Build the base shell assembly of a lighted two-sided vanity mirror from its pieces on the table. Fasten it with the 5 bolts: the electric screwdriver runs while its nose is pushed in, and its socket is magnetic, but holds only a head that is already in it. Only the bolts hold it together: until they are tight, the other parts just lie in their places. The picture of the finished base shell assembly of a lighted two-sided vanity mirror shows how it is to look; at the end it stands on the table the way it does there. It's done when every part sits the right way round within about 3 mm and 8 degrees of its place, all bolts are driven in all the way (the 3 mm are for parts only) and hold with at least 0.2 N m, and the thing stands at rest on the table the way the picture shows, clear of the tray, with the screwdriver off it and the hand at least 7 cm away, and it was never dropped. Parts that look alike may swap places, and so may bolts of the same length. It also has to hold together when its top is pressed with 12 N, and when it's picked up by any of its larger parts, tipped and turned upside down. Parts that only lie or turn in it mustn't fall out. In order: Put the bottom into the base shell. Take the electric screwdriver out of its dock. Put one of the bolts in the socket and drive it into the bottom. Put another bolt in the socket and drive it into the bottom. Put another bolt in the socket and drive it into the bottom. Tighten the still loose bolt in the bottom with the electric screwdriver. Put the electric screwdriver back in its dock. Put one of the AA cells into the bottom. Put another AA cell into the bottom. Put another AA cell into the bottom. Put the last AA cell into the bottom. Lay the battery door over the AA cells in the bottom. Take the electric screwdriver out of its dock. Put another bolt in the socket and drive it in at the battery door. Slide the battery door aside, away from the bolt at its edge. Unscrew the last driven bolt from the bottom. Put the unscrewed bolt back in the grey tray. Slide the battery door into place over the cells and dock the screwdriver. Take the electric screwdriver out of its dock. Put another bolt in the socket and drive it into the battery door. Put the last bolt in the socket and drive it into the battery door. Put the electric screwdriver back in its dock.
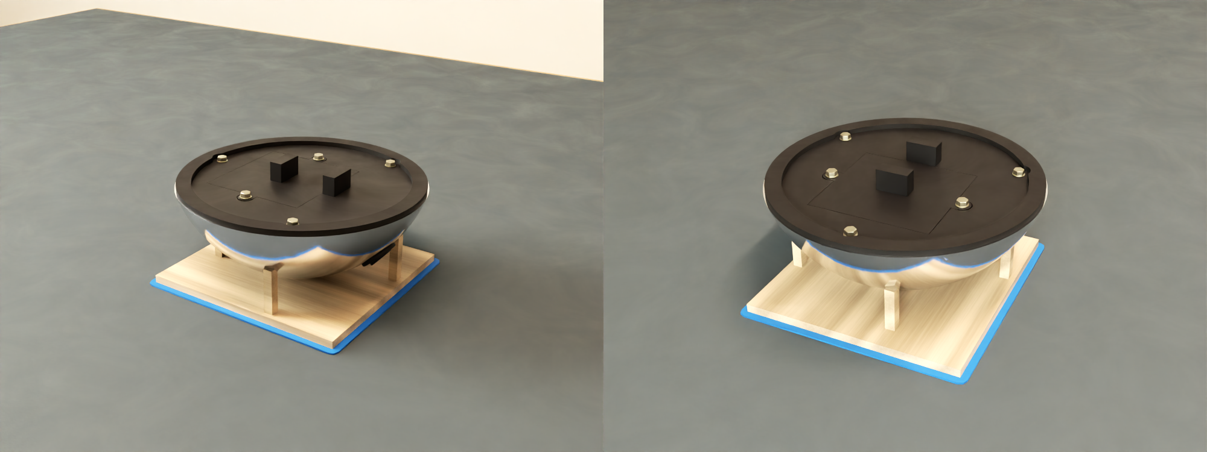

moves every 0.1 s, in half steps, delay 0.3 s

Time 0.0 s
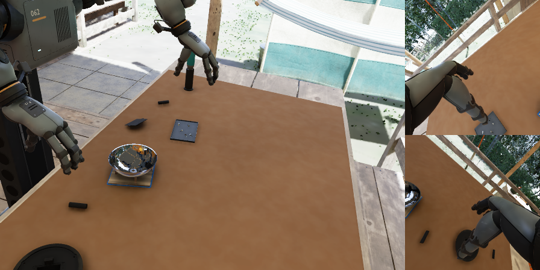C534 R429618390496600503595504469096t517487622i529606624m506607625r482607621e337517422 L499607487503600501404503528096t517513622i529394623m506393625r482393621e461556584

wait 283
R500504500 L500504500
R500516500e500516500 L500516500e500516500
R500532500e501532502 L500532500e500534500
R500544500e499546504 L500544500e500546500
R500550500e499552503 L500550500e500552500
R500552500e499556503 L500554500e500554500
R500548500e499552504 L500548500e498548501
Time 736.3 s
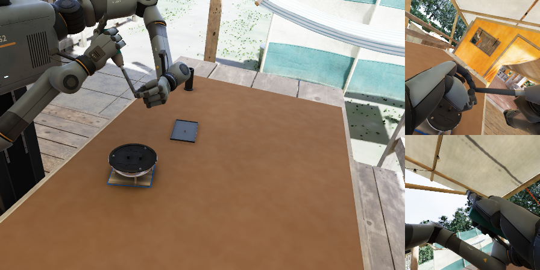C534 R437586508523506597567427488000t571593578i524541591m506531579r488532576e349654421 L455620474416522450451513586000t517461607i524450609m506456566r487458558e448576583

L496500501482476515500
L496502501483476517500
L497502503485478516500
L496502501488482513500
L498502501491486510500
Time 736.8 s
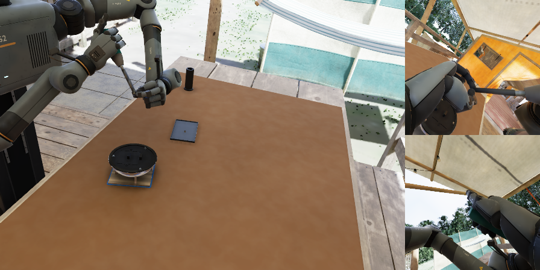C534 R437586508523506597567427488000t571593578i524541591m506531579r488532576e349654421 L456620473426503432434517573000t517461607i524450609m506456566r487458558e445581588

L498500501494492506500
Rm500500493
hold
hold
Ri500498492r500500495
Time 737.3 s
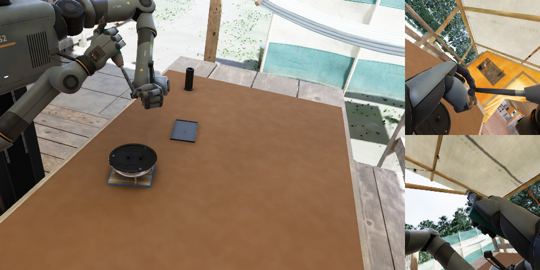C534 R437586508523506597567427488000t571593578i524541591m506531579r488532576e349654421 L456620473436490424424516563000t517460607i524450609m506456566r487458558e444583589

hold
L498500501498496501500
L498500501495492504500
Rr500500495 L498500501490488508500
L496500501488484513500
L496500499485480516500e505512496
Re499502503 L496500499483476517500
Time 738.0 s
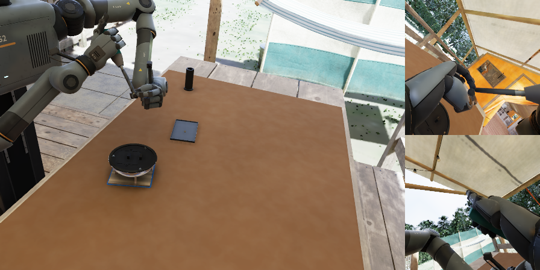C534 R437586508523506597567427488000t571593578i524540591m506530578r488531576e349654421 L456620473438488422422516560000t517460607i524450609m506456566r487458558e444583589

L496502501483476517500
R500500500500500500500 L496504501485478516500
L498500501486480514500e507516489
Re502498493 L496500501491486510500
L496500499494492506500e504510494
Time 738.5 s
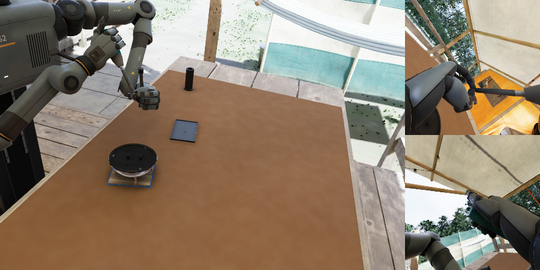C534 R437586508523506597567427488000t571593578i524540591m506530578r488531575e348655422 L456619473459466415409511540000t517460607i524450609m506456566r487458558e445590588

L497500499497496503500
Rr500500495
hold
hold
hold
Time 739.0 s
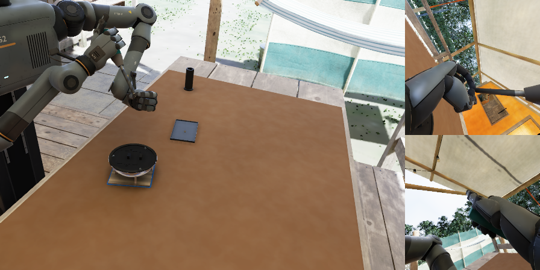C534 R437586508523505597567427488000t571593578i524540591m506530578r488531575e348655422 L456619473470458414405508530000t517460607i524450609m506456566r487458558e446592587

L500500500t502498499i500503497
Lt502499500i500503498m500500501r500500501
L501500497i500502498m500500502r500500502
Lt501500500m500500503r500501503
Rm500500493 L500502500i500502499m500500503
L500502500r500501502
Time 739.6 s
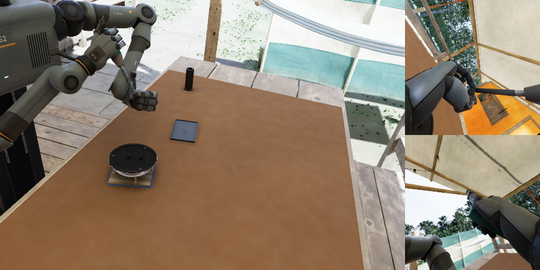C534 R437586508523506597567427488000t571593578i524540591m506530578r488531575e348655422 L456619473470458414405508530000t517460607i524450609m506456566r487458558e446592587

L501502497m500500502r500500502
Ri500498492r500500495 L503502497i500501499m500500502r500500502
L503504497
L503504497r500500501
L503506497m500500501
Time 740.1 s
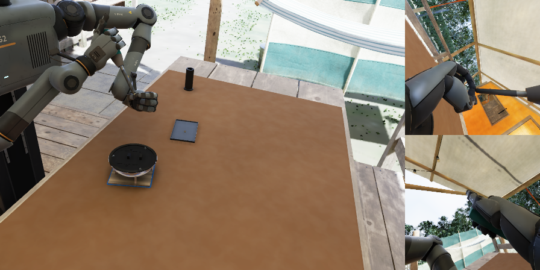C534 R437586508523505597567427488000t571593578i524540591m506530578r488531575e348655422 L457620472470458414405508530000t517461607i524450609m506456570r487459562e446592586

Rr500500495 L503506497
L506504498r500500501
L516502497
L523502498
L524498502m500500501
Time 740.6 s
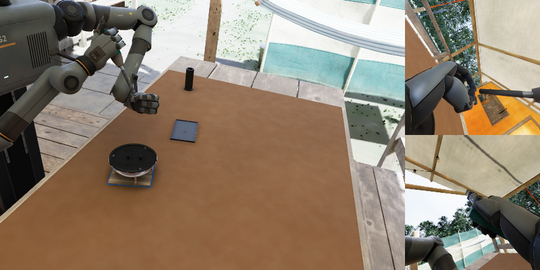C534 R437586508523505597567427488000t571593578i524540590m506530578r488531575e348655422 L458621471470458414405508530000t517461607i524450609m506456572r487459563e447594585

L522492503
L523490505
L520490503
hold
hold
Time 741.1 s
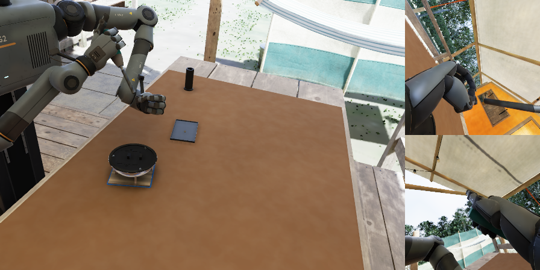C534 R437586508523505597567427488000t571593578i524540590m506530578r488531575e348655422 L464620472469458414405508530000t517461607i524450609m506456572r487459564e447593585

hold
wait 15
L499500498502502499500t501497499i500503498m500500499
L499500496505508496500i500504498m500500497r500500497
L499500496508512493500
L501498496512516492500m500500497
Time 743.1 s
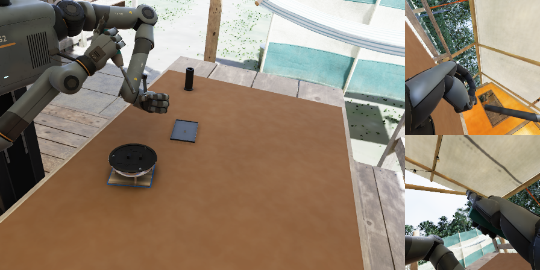C534 R437586508523505597567427488000t571593578i524540590m506530578r488531575e348655422 L466620472469458414405508530000t517461607i524450609m506456572r487459564e447592585

L500498494514520491500m500500497r500500497
L499498492517524488500m500500497
L499498490518526485500m500500497r500499498
L501496491518526485500r500499498e506474492
L499498492521526486500
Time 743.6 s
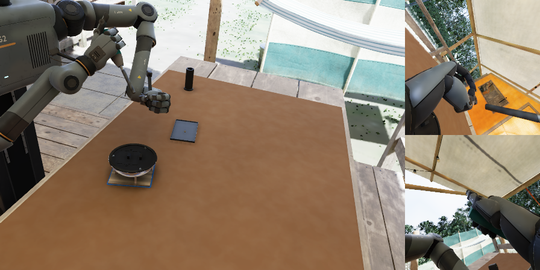C534 R437586508523505597567427488000t571593578i524540590m506530578r488531575e348655422 L465620471457468416410510542000t517461607i524450609m506456568r487459561e447590586

L499496490521526486500
L499496490520526484500i500503497
L498496488520526484500
L498496488520526484500
L498498488519528487500
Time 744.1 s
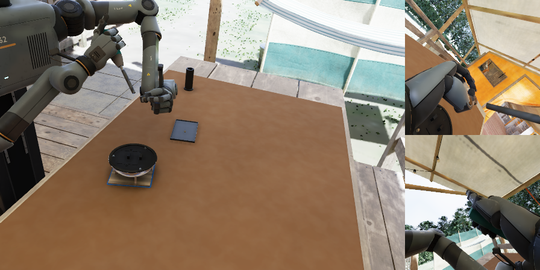C534 R437586508523505597567427488000t571593578i524540590m506530578r488531575e349655422 L464620468434490426425511565000t517461607i524450609m506456566r487458558e449584583

L498496488519528487500
L496496489520526484500
L496494489520526484500
L494496489520528484500
L494496489521528486500
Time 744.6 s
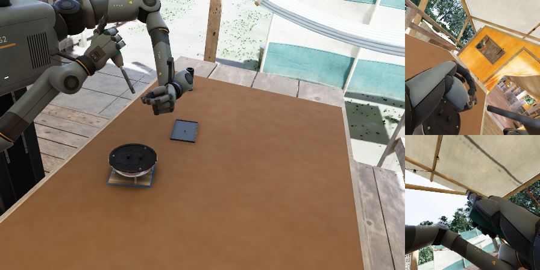C534 R437586508523505597567427488000t571593578i524540590m506530578r488531575e349655422 L463620466417511445445506583000t517460607i524450609m506456566r487458558e452579577

L497494491519526487500
L497494491516524486500
L495496493515520488500
L494494494514518491500e504476464
L494494496512516492500
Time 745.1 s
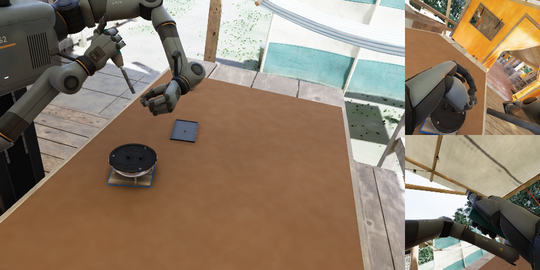C534 R437586508523505597567427488000t571593578i524540590m506530578r488531575e349655422 L462620464410531471468495594000t517460607i524450609m506456566r487458558e456573566

L495494498508512493500
L496496499506510494500
L496496501
hold
L498498501
